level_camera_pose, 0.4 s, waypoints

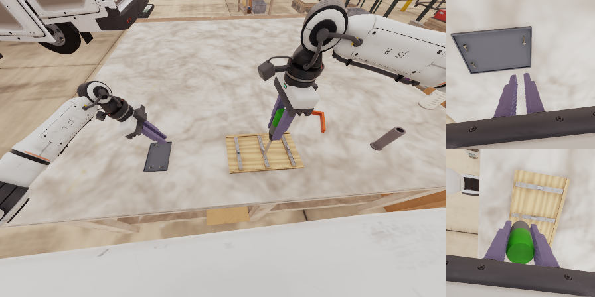R 159 347 306, -2 100 0, -9 0 100, 37. L -253 489 385, 39 92 10, -14 -5 99, 14. Base. Camera 555, 0 82 57, 100 0 0
R540587327498600500491500600037 L437622346539592510486495599014 B500500500

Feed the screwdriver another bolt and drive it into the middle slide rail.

R544591324498600500491500600027 L419626349504600501494499600014
